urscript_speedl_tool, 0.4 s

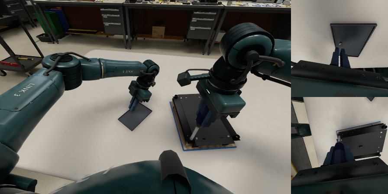R 170 293 206, 1 100 -1, -9 1 100, 29. L -66 451 380, -41 87 -27, 57 1 -82, 6. Base. Head 10 45. Camera 1247, 0 71 71, 100 0 0

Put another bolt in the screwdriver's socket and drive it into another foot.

speedl(in_tool([0.000, 0.000, 0.012, 0.00, 0.00, 0.00]), a=5) # right
rq_move(255) # right
speedl(in_tool([0.000, 0.000, 0.000, 0.00, 0.00, 0.00]), a=5) # left
rq_move(236) # left
set_base([0.000, 0.000, 0.000])
set_head([0.00, 0.00])
